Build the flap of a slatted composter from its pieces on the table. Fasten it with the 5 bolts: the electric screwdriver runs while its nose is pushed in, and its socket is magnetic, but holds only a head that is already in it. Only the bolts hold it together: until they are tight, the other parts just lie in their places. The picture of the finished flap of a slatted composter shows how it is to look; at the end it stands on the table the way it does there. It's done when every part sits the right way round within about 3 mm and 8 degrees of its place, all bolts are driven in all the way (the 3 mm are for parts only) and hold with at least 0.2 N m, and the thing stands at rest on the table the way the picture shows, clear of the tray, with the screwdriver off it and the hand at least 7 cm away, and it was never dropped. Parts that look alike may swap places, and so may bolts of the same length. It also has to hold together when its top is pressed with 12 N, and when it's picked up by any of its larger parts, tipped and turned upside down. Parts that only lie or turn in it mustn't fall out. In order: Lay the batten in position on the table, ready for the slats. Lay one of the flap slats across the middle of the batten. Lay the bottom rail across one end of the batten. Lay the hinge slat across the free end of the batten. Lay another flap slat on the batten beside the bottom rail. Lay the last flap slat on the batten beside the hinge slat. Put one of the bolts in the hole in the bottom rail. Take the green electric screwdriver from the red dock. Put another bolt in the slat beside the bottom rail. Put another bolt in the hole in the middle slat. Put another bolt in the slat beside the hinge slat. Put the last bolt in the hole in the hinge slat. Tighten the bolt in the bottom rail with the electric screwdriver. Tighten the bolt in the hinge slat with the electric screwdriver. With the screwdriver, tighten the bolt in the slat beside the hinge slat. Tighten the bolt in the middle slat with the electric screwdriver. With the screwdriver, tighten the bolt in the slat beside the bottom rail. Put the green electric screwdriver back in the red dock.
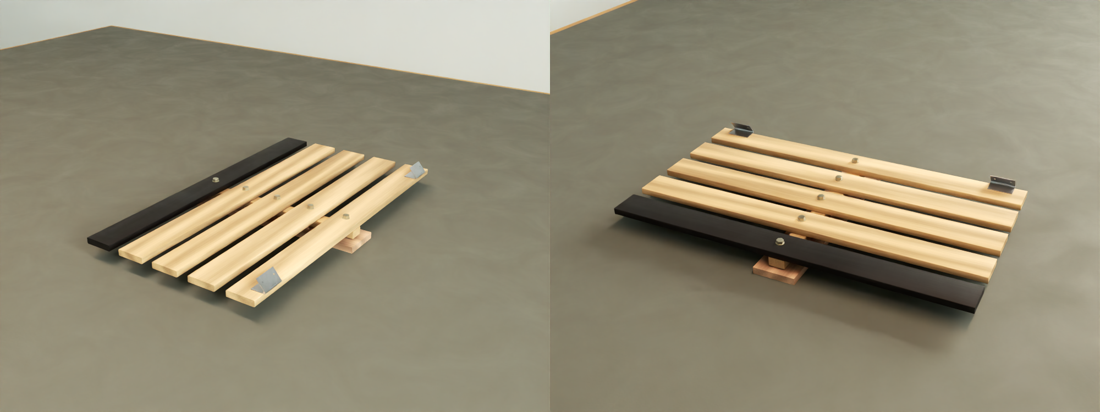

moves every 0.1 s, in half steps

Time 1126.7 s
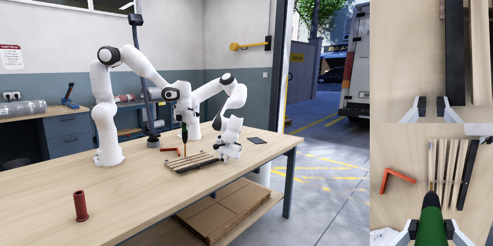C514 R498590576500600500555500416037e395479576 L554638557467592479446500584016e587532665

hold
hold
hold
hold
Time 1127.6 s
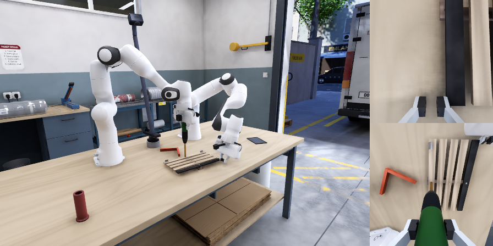C514 R498590576500600500555500416037e395479576 L554638557467592479446500584016e587532665

hold
hold
hold
hold
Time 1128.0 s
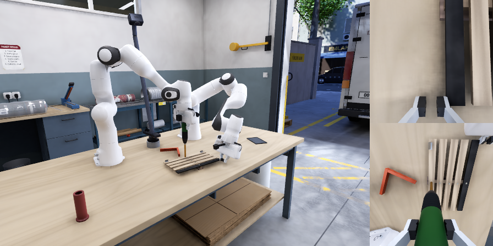C514 R498590576500600500555500416037e395479576 L554638557467592479446500584016e587532665

hold
hold
hold
hold
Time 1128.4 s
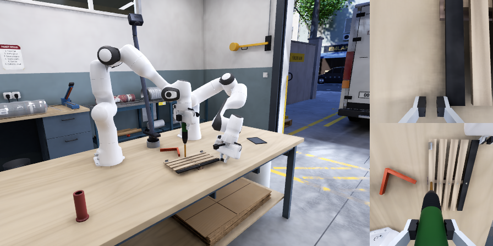C514 R498590576500600500555500416037e395479576 L554638557467592479446500584016e587532665

hold
hold
hold
hold
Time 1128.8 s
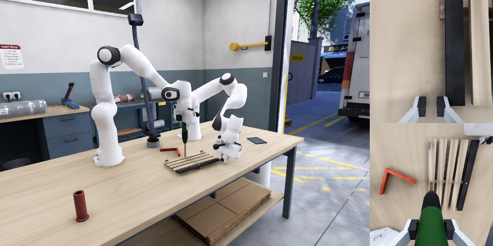C514 R498590576500600500555500416037e395479576 L554638557467592479446500584016e587532665

hold
hold
hold
hold
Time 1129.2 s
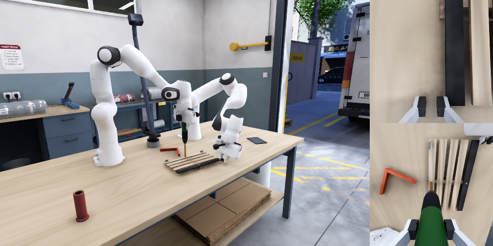C514 R498590576500600500555500416037e395479576 L554638557467592479446500584016e587532665

hold
hold
hold
hold
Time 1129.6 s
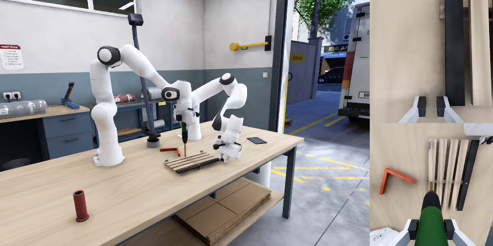C514 R498590576500600500555500416037e395479576 L554638557467592479446500584016e587532665

R496516500
R496506500
R498498496502500501500
R508496484510500506500
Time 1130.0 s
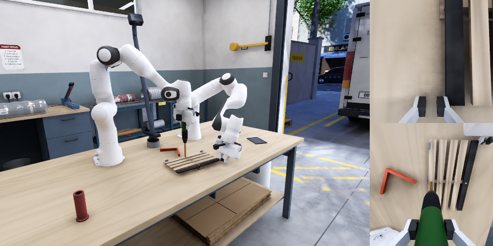C514 R498589575500600501555501417037e395479576 L554638557467592479446500584016e587532665

R517500468519500514500
R528504454526502519500
R534506448530502521500
R538512443531502519500
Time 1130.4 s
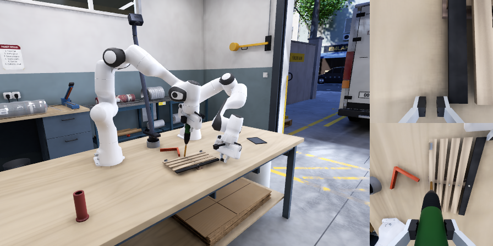C514 R504590566485596522553526419037e405482573 L554638557467592479446500584016e587532665

R535516447527500517500
R531516453524500515500e572538483
R527510465519502512500
R516502482512502507500
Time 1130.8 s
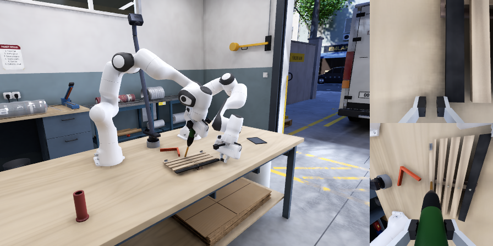C514 R510593557476589537549545425037e420489569 L554638557467592479446500584016e587532665

R507492493503500502500
R502480501495500497500
R496472510485500491500
R490466527470500479500
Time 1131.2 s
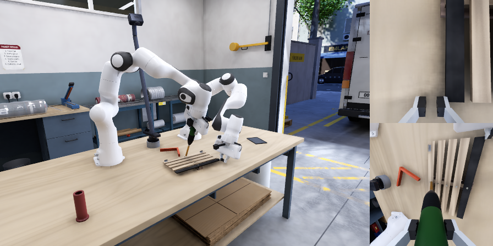C514 R510589558479593531550538422037e418488570 L554638557467592479446500584016e587532665

R485466540458500474500
R480468547452500470500
R480476544459498475500
R484484537476498482500
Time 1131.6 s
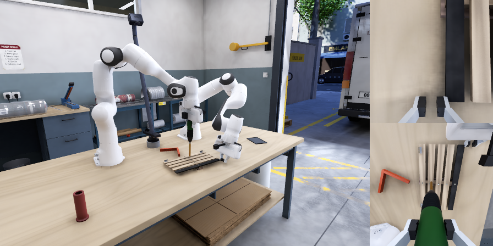C514 R506584567498600502554502416037e401480574 L554638557467592479446500584016e587532665

R489492526490498494500
R493498512
hold
hold
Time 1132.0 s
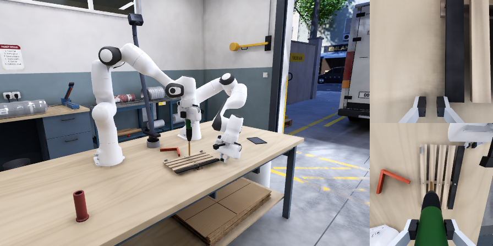C514 R505584569500600500555500416037e398480575 L554638557467592479446500584016e587532665

R500498500
hold
hold
hold
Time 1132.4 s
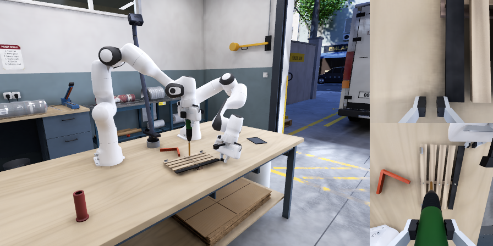C514 R505584569500600500555500416037e398480575 L554638557467592479446500584016e587532665

hold
hold
hold
hold
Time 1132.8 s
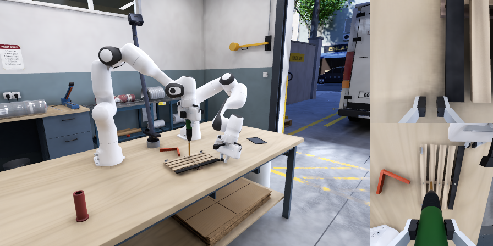C514 R505584569500600500555500416037e398480575 L554638557467592479446500584016e587532665

hold
hold
hold
hold
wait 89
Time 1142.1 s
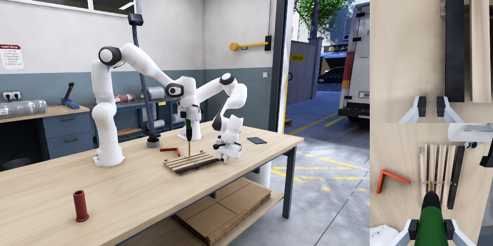C514 R505584569500600500555500416037e398480575 L554638557467592479446500584016e587532665

R492502497
R483506494
R484506492
R493504496
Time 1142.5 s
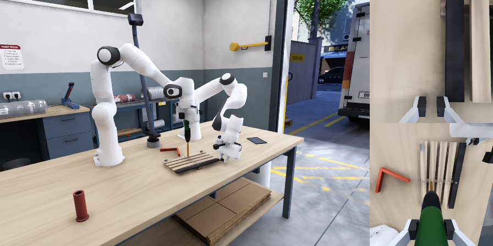C514 R502585568500600500555500416037e397479575 L554638557467592479446500584016e587532665

R498506499
hold
R500502500
R500502500
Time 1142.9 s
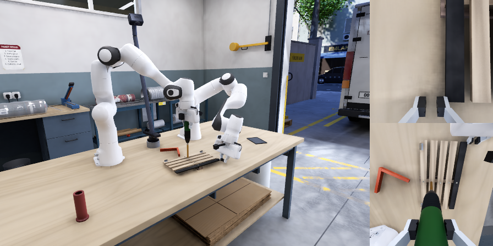C514 R502586568500600500555500416037e397479575 L554638557467592479446500584016e587532665

hold
R500500500
R501500498
R502500497
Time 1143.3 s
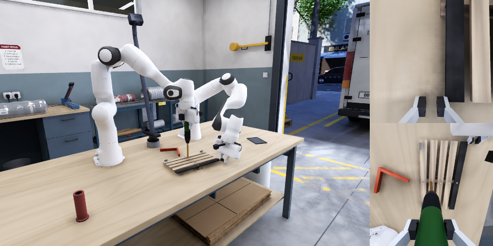C514 R502587568500600500555500416037e398479575 L554638557467592479446500584016e587532665

hold
R500500500
R500500500
R500502500
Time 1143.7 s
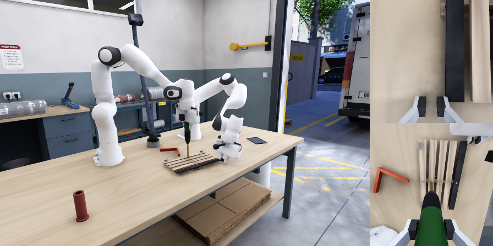C514 R502587568500600500555500416037e398480575 L554638557467592479446500584016e587532665

R500504500
R498506499
R498508499
R500510500
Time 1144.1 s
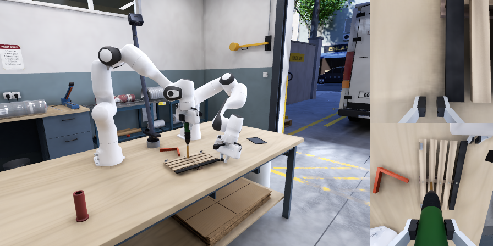C514 R502588568500600500555500416037e398480575 L554638557467592479446500584016e587532665

R500512500
R499512502
hold
R497510501
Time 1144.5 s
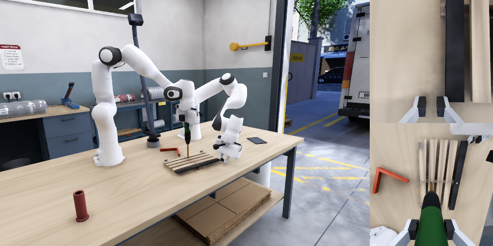C514 R502588568499600499555500416037e399480575 L554638557467592479446500584016e587532665

hold
hold
hold
hold
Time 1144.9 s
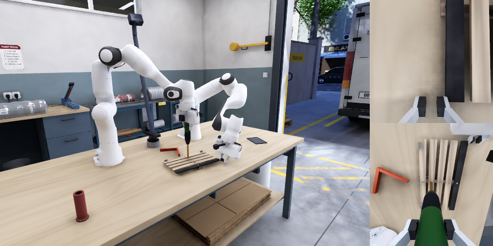C514 R502588568500600500555500416037e399480575 L554638557467592479446500584016e587532665

hold
hold
hold
hold
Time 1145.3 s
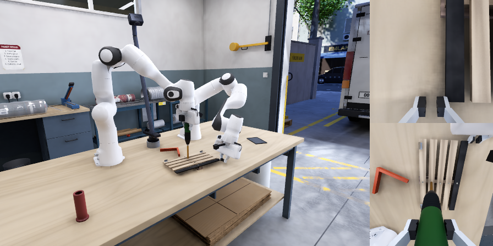C514 R502589568500600500555500416037e399480575 L554638557467592479446500584016e587532665

hold
hold
hold
hold
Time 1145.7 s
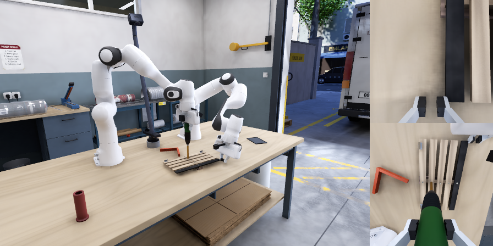C514 R502589568500600500555500416037e399480575 L554638557467592479446500584016e587532665

hold
hold
R499510502
R500510500
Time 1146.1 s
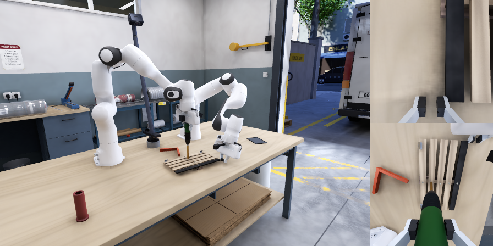C514 R502589568499600499555500416037e399480575 L554638557467592479446500584016e587532665

R500510500
R498510499
R498512499
hold
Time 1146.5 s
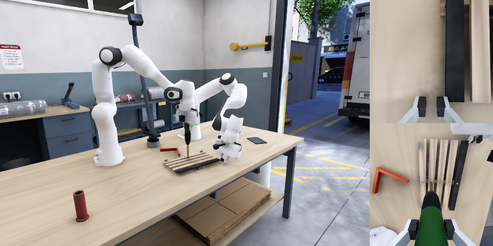C514 R503589568499600500555500416037e399480575 L554638557467592479446500584016e587532665

R498512499
R498514499
hold
hold
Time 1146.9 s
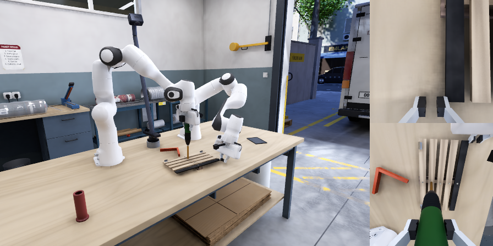C514 R503589568499600500555501416037e400480575 L554638557467592479446500584016e587532665

R497514501
hold
R497516501
hold
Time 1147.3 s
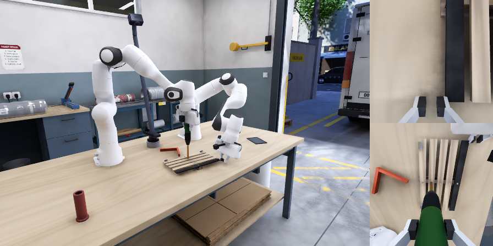C514 R503589568499600500555500416037e400480575 L554638557467592479446500584016e587532665

R497516501
R497518501
hold
hold
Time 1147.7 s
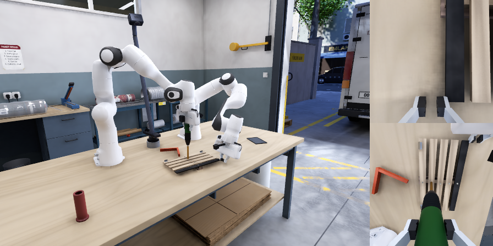C514 R503590568499600500555500416037e400480575 L554638557467592479446500584016e587532665

R497518498
hold
hold
R497518501
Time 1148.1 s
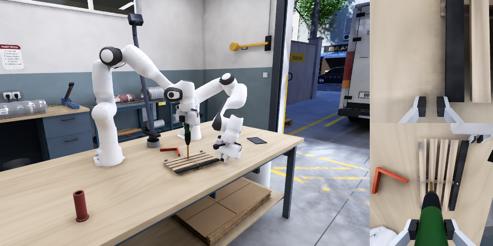C514 R503590568499600500555501416037e400480575 L554638557467592479446500584016e587532665

hold
hold
hold
hold
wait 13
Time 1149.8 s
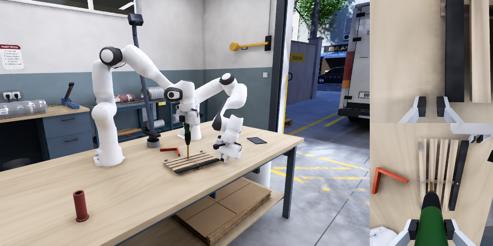C514 R503590568499600500555500416037e400480575 L554638557467592479446500584016e587532665

hold
hold
hold
hold
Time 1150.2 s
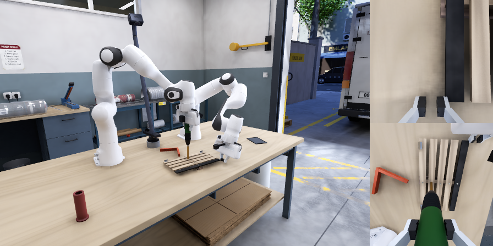C514 R503590568499600500555500416037e400480575 L554638557467592479446500584016e587532665

hold
hold
hold
hold
hold
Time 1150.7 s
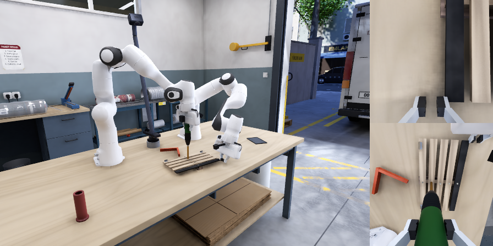C514 R503590568499600500555500416037e400480575 L554638557467592479446500584016e587532665

hold
hold
hold
hold
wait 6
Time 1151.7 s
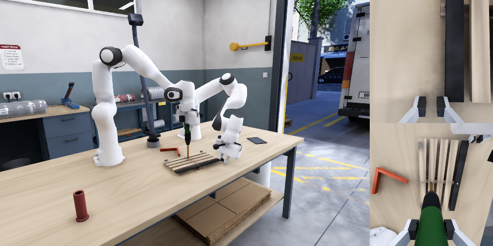C514 R503590568499600500555500416037e400480575 L554638557467592479446500584016e587532665

hold
hold
hold
hold
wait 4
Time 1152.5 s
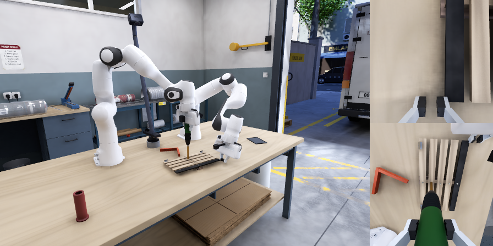C514 R503590568499600500555500416037e400480575 L554638557467592479446500584016e587532665

hold
hold
hold
hold
hold
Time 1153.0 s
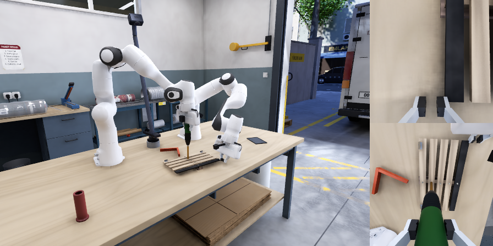C514 R503590568499600500555500416037e400480575 L554638557467592479446500584016e587532665

hold
hold
hold
hold
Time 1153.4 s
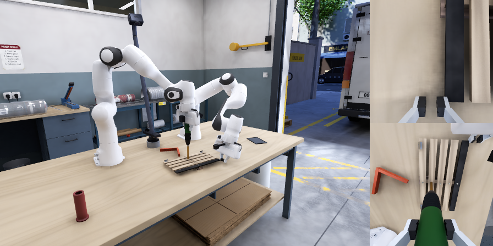C514 R503590568499600500555500416037e400480575 L554638557467592479446500584016e587532665

hold
hold
hold
hold
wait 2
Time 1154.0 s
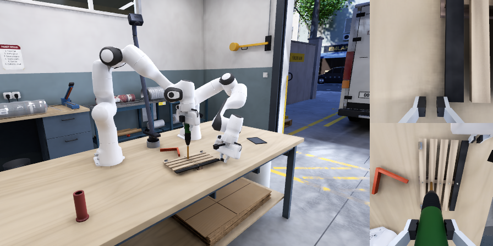C514 R503590568499600500555500416037e400480575 L554638557467592479446500584015e587532665

hold
hold
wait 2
R496516500
R496508500
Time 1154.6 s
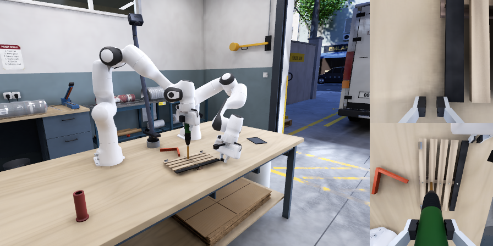C514 R503590568500600500555500416037e400480575 L554638557467592479446500584015e587532665

R498498496
R507496485507500504500
R519498469517500511500
R528504454525502516500
